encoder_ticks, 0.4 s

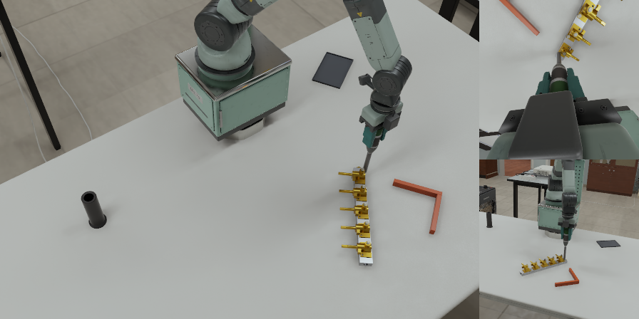R joints -26 36 0 113 0 31 26, 399 165 174, 0 0 -100, 0 -100 0, 32. Camera 962 -648 1276, -50 35 -79, 57 82 0
1754,2455,2048,3335,2052,2402,2340,32

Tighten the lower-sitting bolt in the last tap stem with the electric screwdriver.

1752,2463,2047,3334,2051,2398,2342,22
